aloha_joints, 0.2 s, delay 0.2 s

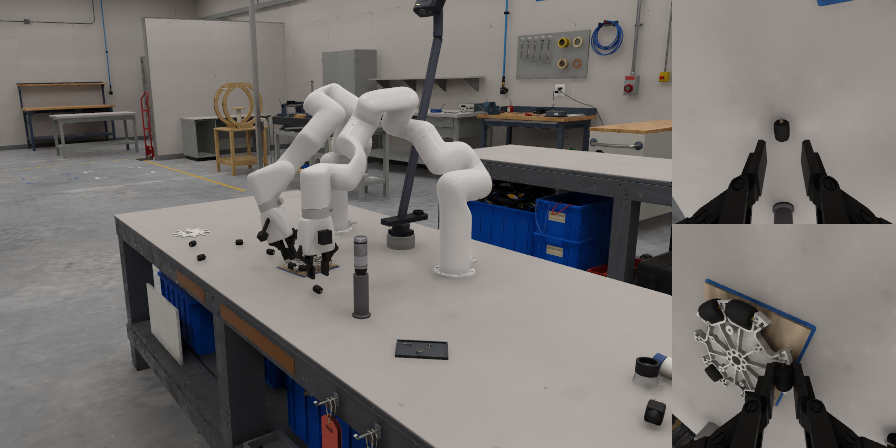R joints 88 36 -63 126 66 62 -45, 424 -58 803, -20 32 -93, 42 -83 -38, 20. L joints 90 46 -81 130 56 59 -116, 486 229 833, -1 0 -100, -100 -1 1, 37. Camera 1299 1582 1344, -53 -82 -24, -84 55 -2
[1.573, 0.807, -1.418, 2.265, 0.986, 1.023, -2.018, 0.42, 1.527, 0.625, -1.101, 2.200, 1.149, 1.079, -0.788, 0.23]

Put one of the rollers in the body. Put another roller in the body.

[1.572, 0.807, -1.418, 2.265, 0.986, 1.024, -2.017, 0.42, 1.533, 0.621, -1.099, 2.208, 1.153, 1.068, -0.791, 0.00]
